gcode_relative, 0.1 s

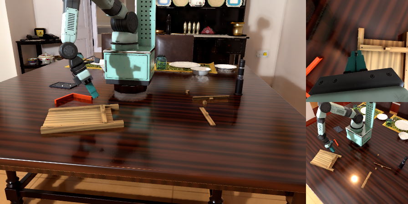R 361 -90 73, -13 43 -89, 83 54 14, 6. Camera 1436 313 429, -94 -12 -33, -13 99 1

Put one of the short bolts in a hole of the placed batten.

G91 G1 X3.2 Y4.7 Z-7.4 A-1.0 B1.6 C-3.1 S0.0
